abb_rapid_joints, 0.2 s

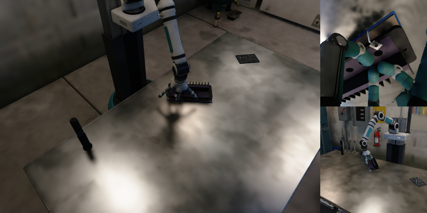R joints 18 58 88 10 48 -156, 568 -132 59, -18 19 -97, -63 74 26, 12, tips 0 -14 125, 107 -35 133, 9 12 126, -8 11 126, -107 -35 134. Torso joints 755. Base. Camera 1113 -834 973, -46 46 -76, 72 70 -1
MoveAbsJ [18.2,58.0,87.9,10.1,47.6,-156.2], vmax, fine, tool0;
g_MoveTo 12.0;
Set_thumb [0.0,-13.5,124.8];
Set_index [107.5,-34.7,133.4];
Set_middle [8.5,11.8,126.0];
Set_ring [-8.2,11.2,126.2];
Set_little [-107.3,-34.9,134.0];
Set_torso [755.0];
Set_base [0.0,0.0,0.0];

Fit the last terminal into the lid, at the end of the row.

MoveAbsJ [18.2,59.8,86.1,11.0,49.1,-155.9], vmax, fine, tool0;
g_MoveTo 6.1;
Set_thumb [0.0,-15.9,128.5];
Set_middle [9.3,12.6,128.8];
Set_ring [-9.0,12.4,128.9];
Set_little [-107.1,-34.9,133.6];
Set_base [-0.1,0.0,0.0];
